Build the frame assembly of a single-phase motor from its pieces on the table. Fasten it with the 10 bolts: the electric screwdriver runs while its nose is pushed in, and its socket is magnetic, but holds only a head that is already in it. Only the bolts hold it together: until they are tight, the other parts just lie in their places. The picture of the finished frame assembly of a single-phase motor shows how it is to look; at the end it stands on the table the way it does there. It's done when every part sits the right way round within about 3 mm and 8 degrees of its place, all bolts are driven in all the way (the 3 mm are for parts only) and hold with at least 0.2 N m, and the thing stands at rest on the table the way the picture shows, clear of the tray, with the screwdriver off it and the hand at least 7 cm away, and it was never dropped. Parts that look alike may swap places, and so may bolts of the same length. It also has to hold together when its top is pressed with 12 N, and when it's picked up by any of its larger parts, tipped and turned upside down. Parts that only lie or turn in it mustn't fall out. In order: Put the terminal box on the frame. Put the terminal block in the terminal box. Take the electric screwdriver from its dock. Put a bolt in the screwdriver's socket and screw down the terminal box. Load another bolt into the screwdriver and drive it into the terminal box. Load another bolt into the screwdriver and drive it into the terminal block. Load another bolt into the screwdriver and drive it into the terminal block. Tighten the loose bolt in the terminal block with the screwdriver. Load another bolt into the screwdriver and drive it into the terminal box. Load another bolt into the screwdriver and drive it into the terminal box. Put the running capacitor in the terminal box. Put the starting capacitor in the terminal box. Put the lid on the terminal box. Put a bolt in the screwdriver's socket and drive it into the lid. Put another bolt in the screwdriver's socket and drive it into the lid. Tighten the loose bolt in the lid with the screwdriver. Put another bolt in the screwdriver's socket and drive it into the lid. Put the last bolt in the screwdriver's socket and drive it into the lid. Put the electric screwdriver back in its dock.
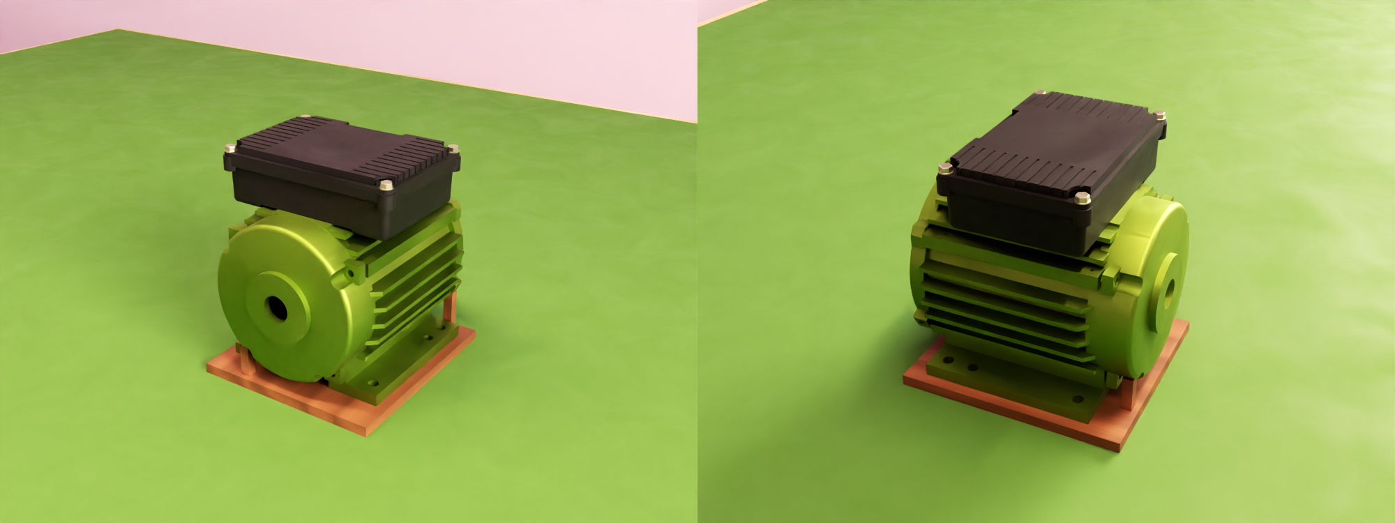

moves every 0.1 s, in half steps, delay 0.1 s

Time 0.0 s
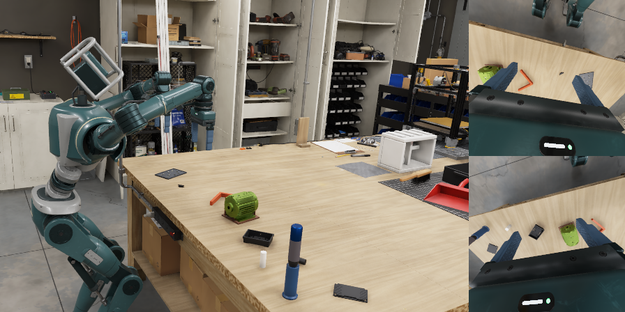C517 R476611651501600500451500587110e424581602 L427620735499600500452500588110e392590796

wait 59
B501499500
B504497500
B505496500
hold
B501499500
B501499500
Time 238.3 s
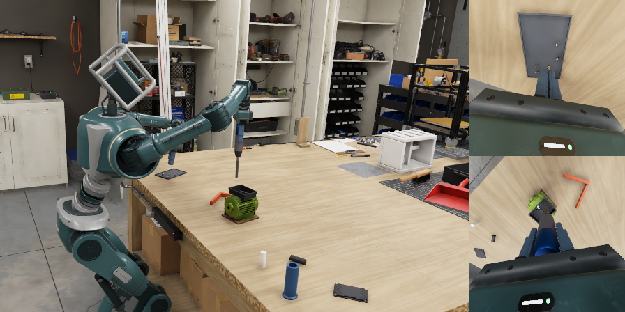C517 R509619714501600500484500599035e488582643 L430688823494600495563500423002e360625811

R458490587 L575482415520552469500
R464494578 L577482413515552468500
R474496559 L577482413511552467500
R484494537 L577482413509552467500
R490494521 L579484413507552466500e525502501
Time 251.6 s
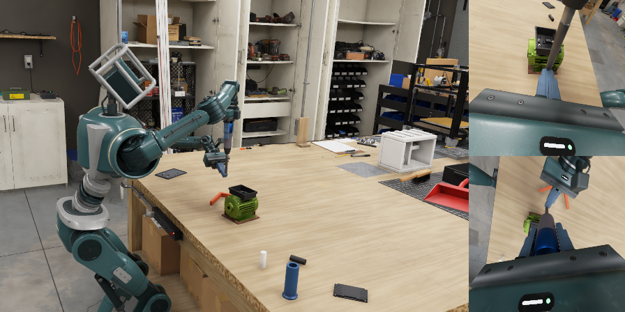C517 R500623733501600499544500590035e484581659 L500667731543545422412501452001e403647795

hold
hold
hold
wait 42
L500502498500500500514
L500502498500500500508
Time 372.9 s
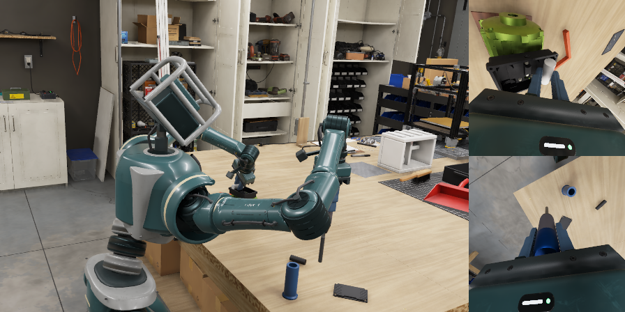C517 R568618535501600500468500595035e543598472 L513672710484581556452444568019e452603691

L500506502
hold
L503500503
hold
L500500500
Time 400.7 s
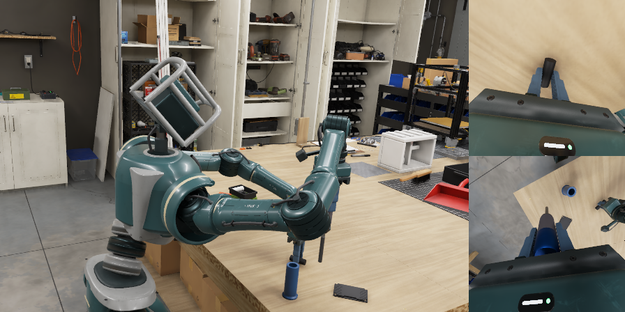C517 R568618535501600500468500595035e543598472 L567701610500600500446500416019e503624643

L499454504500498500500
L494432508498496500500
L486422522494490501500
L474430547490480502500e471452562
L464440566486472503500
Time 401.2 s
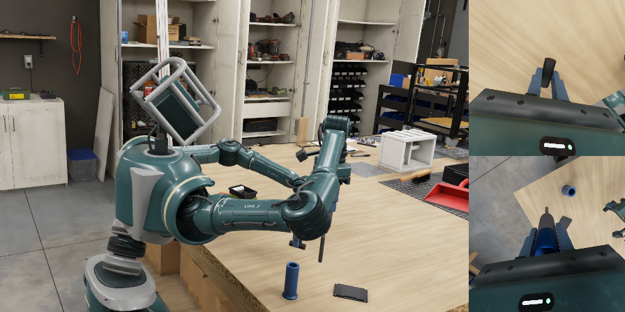C517 R568618534501600500468500595035e543598472 L563683617500600495456496410019e499613652

L459446575482468504500
L458446577482466504500
L456446578482464502500
L458446577482466500500
L458450579482466500500
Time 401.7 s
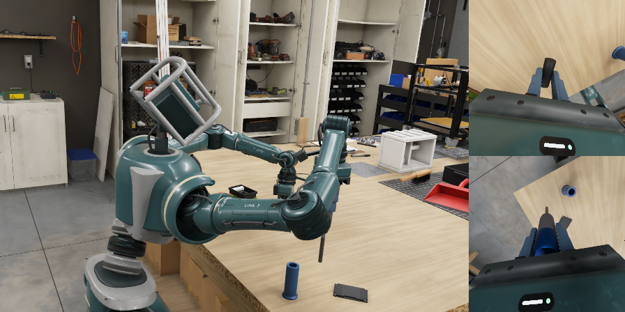C517 R568618534501600500468500595035e543598472 L553670636503598480483481403019e482607675

L459452581484466500500
L457458583483464498500
L458468585483466496500
L458476587483466496500e414500544
L457484590485464495500
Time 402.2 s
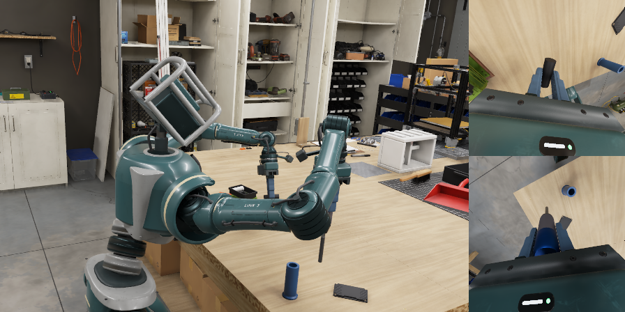C517 R568618535501600500468500595035e543598472 L541660661516593466516464408019e460606689

L458490587486464493500
L457496590486464491500
L457498592486466491500
L456500596486466491500
L456502596487464489500
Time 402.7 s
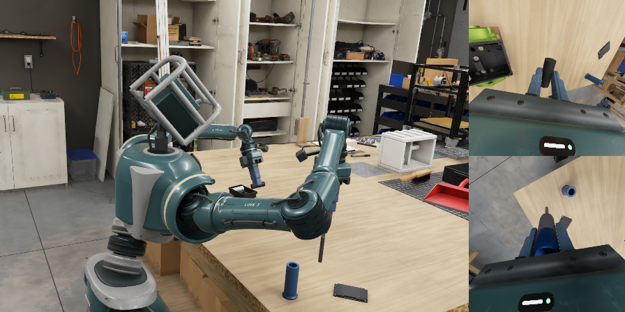C517 R568618535501600500468500595035e543598472 L529659686536586463541450424019e437611696

L463514580490470490500
L477536552494480493500
L490550529497490497500
L496548511
L498536502
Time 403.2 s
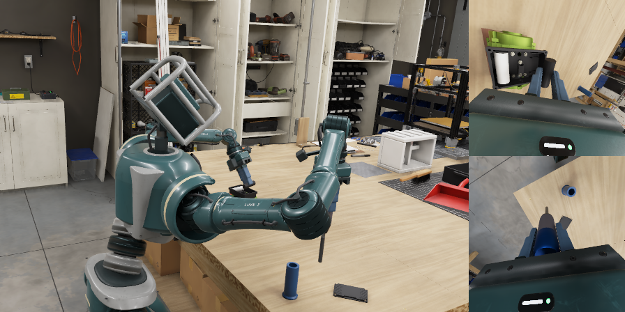C517 R568618535501600500468500595035e543598472 L525668696544582464548445432019e428616697

L498522500
L500510500
hold
L500502498
hold
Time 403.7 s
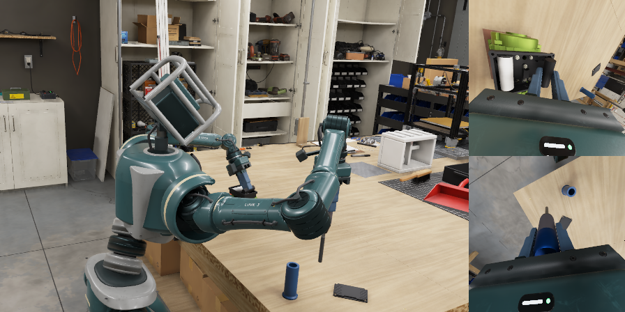C517 R568618535501600500468500595035e543598472 L525671696544582464548445432019e428617697

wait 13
L500502500
L500506500
L500510500
L500510500
L498508500
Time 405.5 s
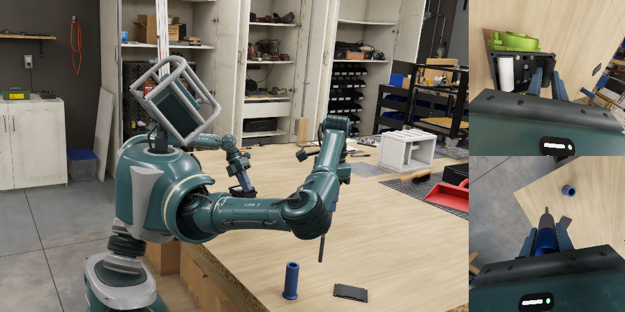C517 R568618535501600500468500595035e543598472 L525672696544582464548445432019e428618697

L498506500
hold
L498502498
L497500497
L495500497
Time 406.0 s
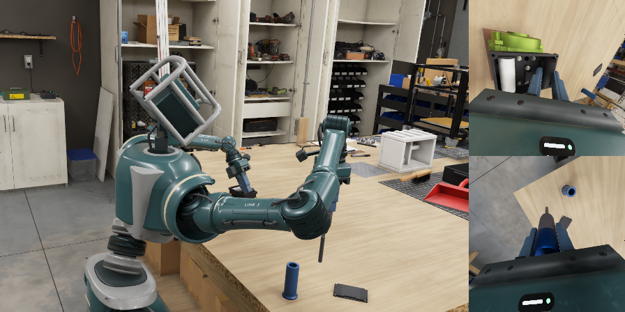C517 R568618535501600500468500595035e543598472 L525673696544582464548445432019e427618697

hold
L500500500
hold
hold
hold
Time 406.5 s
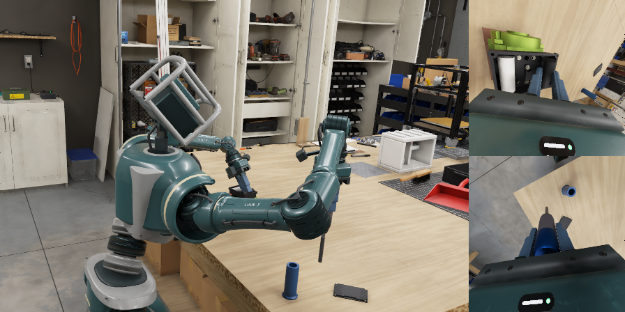C517 R568618535501600500468500595035e543598472 L525673696544582464548445432019e427618697

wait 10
L498500500498500502500
L500502500497500503500
L500502500497500503500
L500502500498500502500
L500500500498500502500
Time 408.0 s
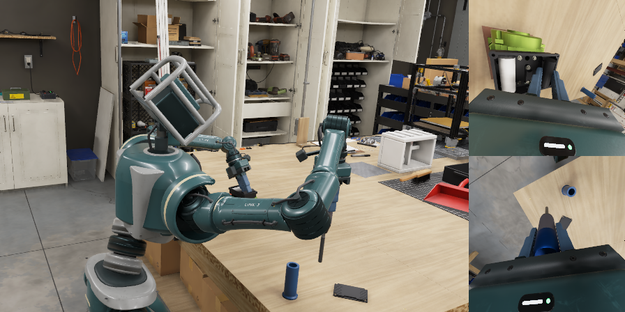C517 R568618535501600500468500595035e543598472 L525674696542583463549445433019e429618697

L500500500498500502500
L500502500498500502500
L500502500498500502500
L500502500497500503500
hold
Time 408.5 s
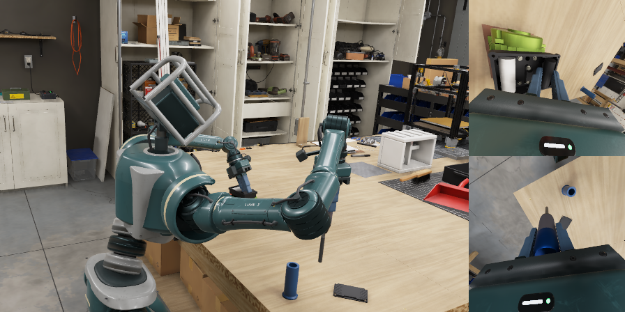C517 R568618535501600500468500595035e543598472 L525674696540583461551444434019e430618697

L500500500498500502500
L500500500498500502500
L500502500497500503500
L500502500497500503500
L500502502498500502500
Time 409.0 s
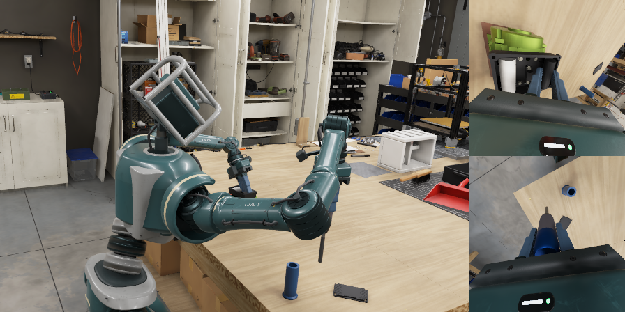C517 R568618535501600500468500595035e543598472 L525674696538583459552444435019e432618697

L498502502498500502500
L498502500498500502500
L500504500498500502500
L502504500498500502500
L500506500
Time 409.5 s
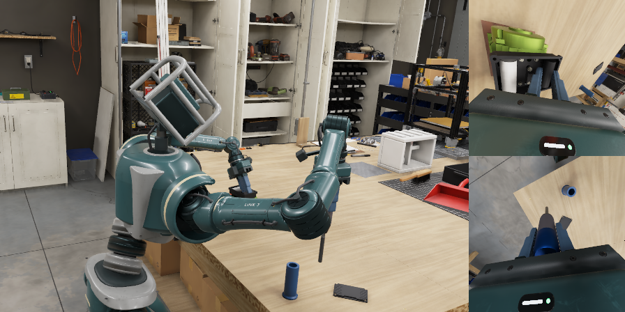C517 R568618534501600500468500595035e543598472 L525675696536583458553444436019e433619697

L500506500
L500508500
hold
L500500500500500500500
hold
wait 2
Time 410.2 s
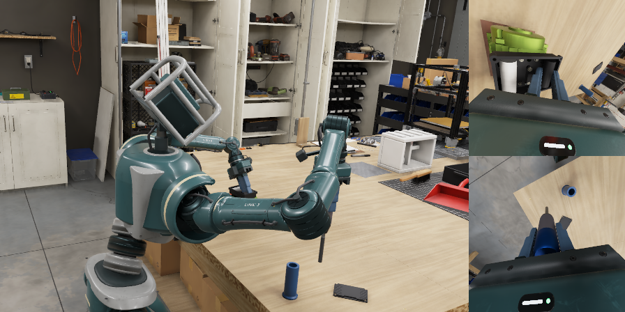C517 R568618535501600500468500595035e543598472 L525675696537583458553444436019e433619697

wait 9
L500502500500500502514
L500502500500500502504
hold
hold
hold
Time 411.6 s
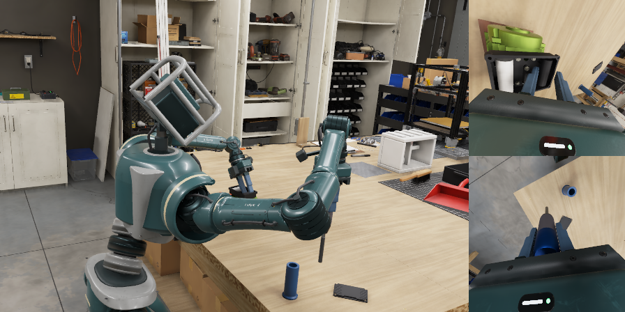C517 R568618534501600500468500595035e543598472 L525674695537583458553444436033e433618696

hold
hold
hold
L500502500
hold
L498496500
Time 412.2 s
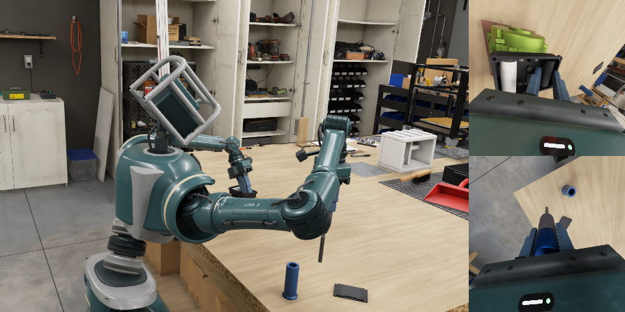C517 R568618535501600500468500595035e543598472 L525675696536583458553444436023e433619697

L495484505
L492472508
L492464508
L493464506
L497464503
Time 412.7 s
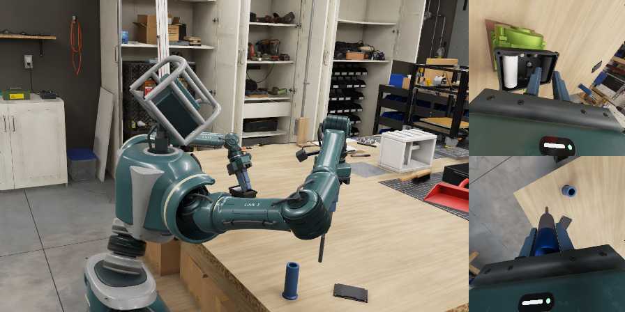C517 R568618535501600500468500595035e543598472 L523668697536583458553445436023e432617697

L498470500
L500478500
L500490500
L500496500
hold
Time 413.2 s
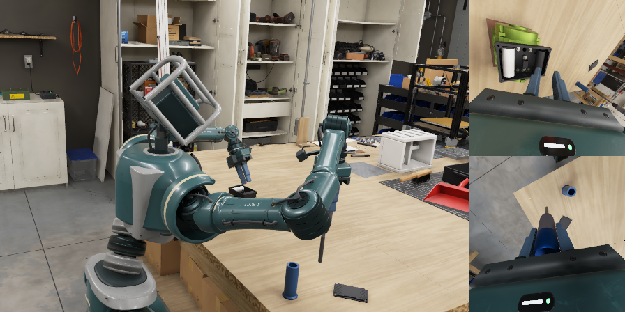C517 R568618535501600500468500595035e543598472 L523663698536583458553445436023e431615697

hold
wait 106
L503500495500502500504
L510500481502506502500
L521500465507514505508
L534500443512522508500
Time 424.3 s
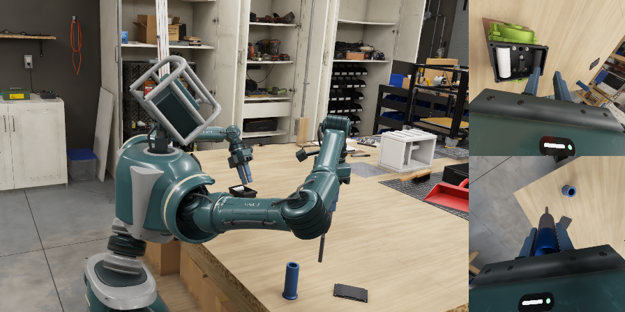C517 R568618535501600500468500595035e543598472 L525663694533585458551447432035e434615696

L545500426515528511508
L549500415517532511500
L552502410519534510509e585476479
L554504412518534508500
L558504413520534506509
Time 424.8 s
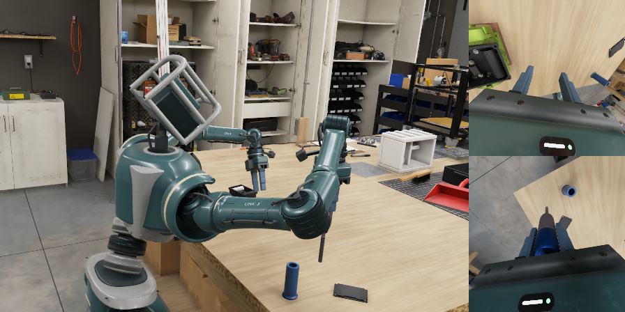C517 R568618535502600500468500595035e543597471 L538663672513593465532463413052e455610692

L559506415520534506500
L561506415519534504509
L560508413521534501500
L560510411521534501509
L560508413520534499500e584486417
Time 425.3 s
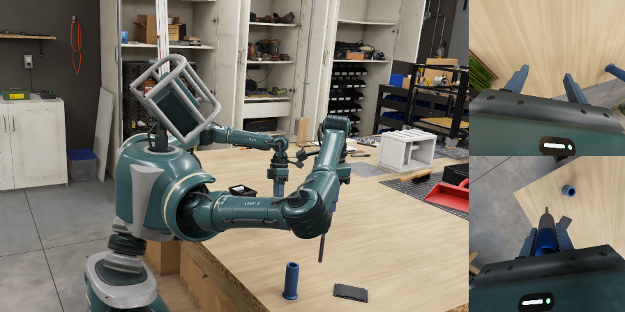C517 R568618535501600500468500595035e543597471 L554666648501598482503482402078e481607676

L559508415520534498508
L556506422520532498500
L549506434518528496503
L534508451512520497500
L523506466508514498500
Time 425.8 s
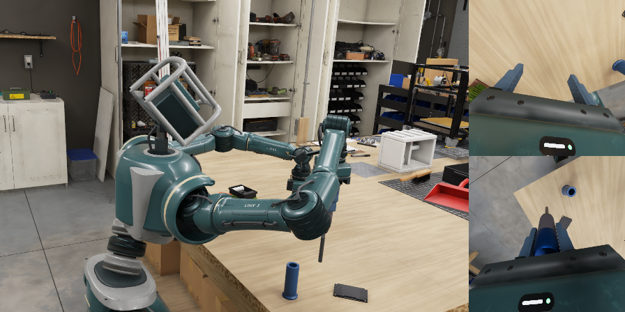C517 R568618534501600500468500595035e543598472 L568668629499600498475498403089e497606655

L514504478505508497500
L508504488503504497500
hold
L500500500500500500504
hold
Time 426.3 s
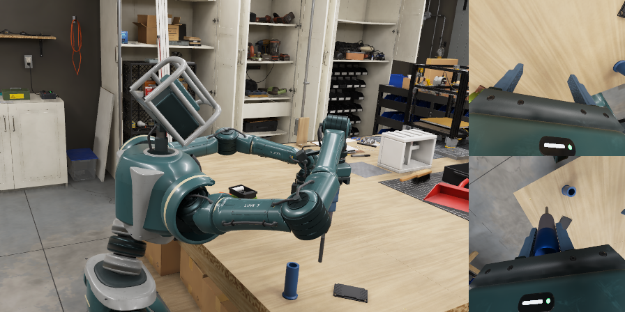C517 R568618535501600500468500595035e543598472 L569669626501600501472501404094e499607651

L500500500500500500497
L500500500
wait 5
B500499500
B500496500
B500491500
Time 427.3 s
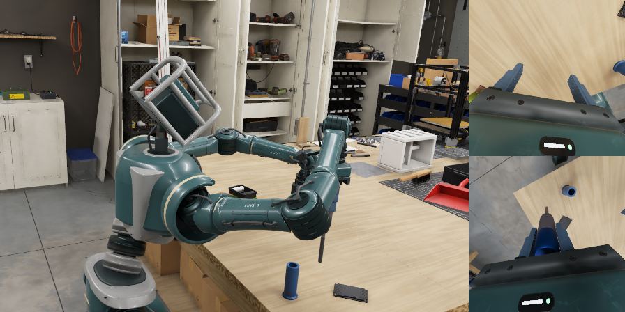C517 R568618534501600500468500595035e543598471 L570669626501600500472501404091e499607651

B500486500
B500482500
B500478500
B500475500
B500472500
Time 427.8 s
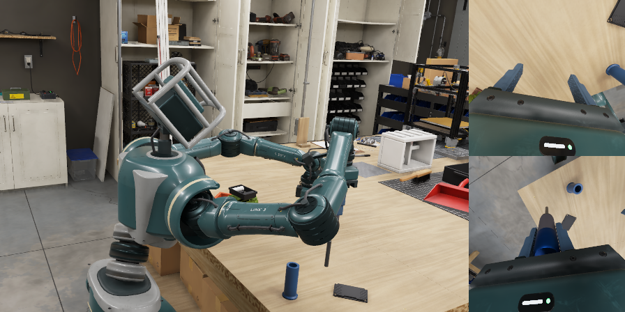C517 R573618525501600500468500595035e548598463 L575669617501600500472501404091e504607642

B500469500
B500466500
B500464500
B500463499
B500463499
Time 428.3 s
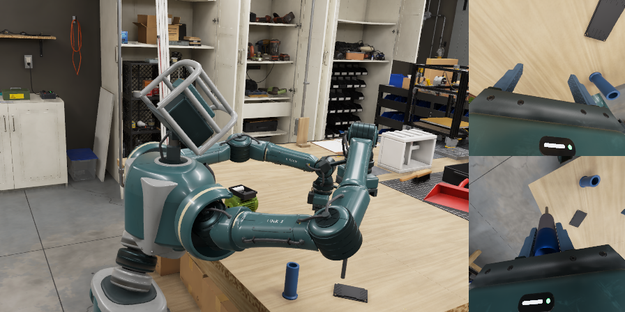C517 R582618509501600500468500595035e557598446 L584669601500600501472501404091e513607626

B500462500
B500462500
B500462500
B500463500
B500465500
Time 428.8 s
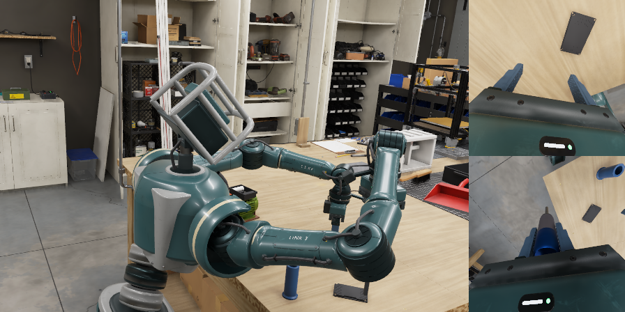C517 R591618493501600500468500595035e567598429 L593669585500600501472501404091e523607608

B500468500
B500471500
B500473500
B500476500
B500480500
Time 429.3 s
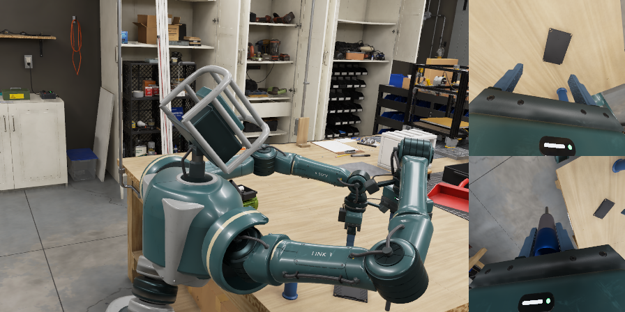C517 R599618478501600500468500595035e574598415 L601669569500600501472501404091e530607595

B500485500
B500489500
B500493500
hold
hold
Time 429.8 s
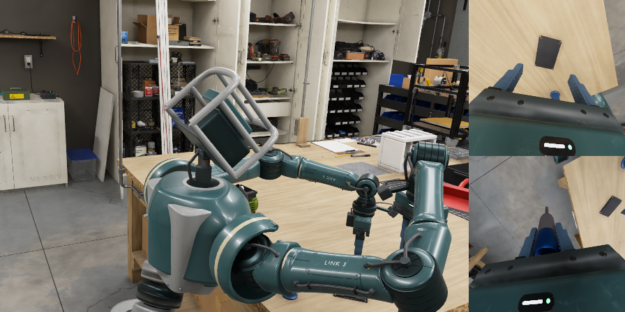C517 R602618473501600500468500595035e577598410 L604669565500600501472501404091e533607590

hold
hold
hold
hold
hold
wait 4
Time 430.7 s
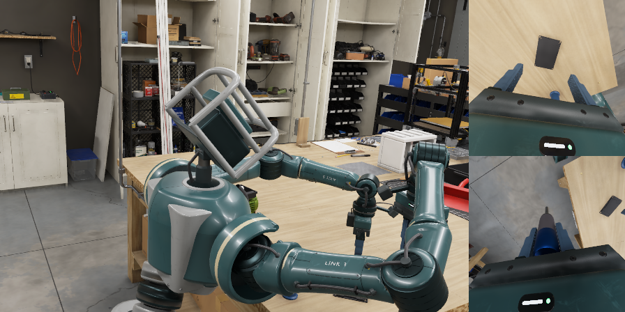C517 R602618473501600500468500595035e577598411 L604669565500600501472501404091e533607590

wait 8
L500502500
L500514500
L498530502
L497552505
L497570505
L498576502
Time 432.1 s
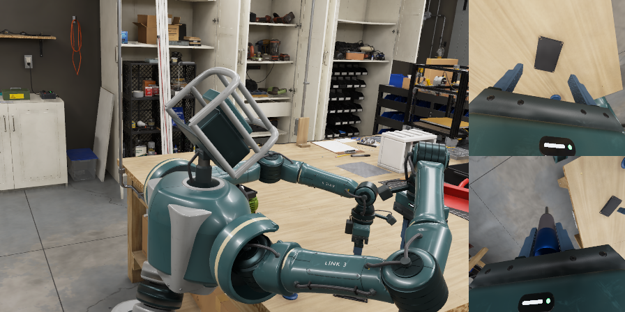C517 R602618473501600500468500595035e577598411 L603679566500600501472501404091e533612591

L500572502
L500558502
L500540502
L500526500
L498516500
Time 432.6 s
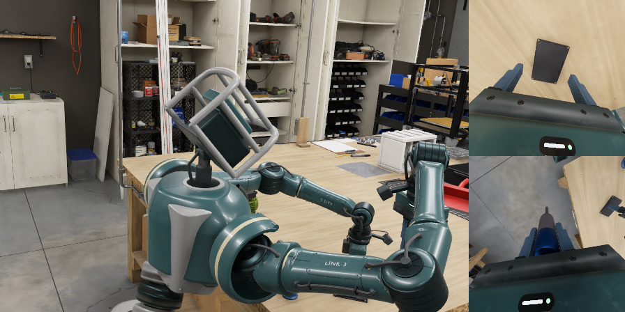C517 R602618473501600500468500595035e577598411 L603693566500600500472500404091e534620590

hold
hold
hold
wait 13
L500510498
L499522496
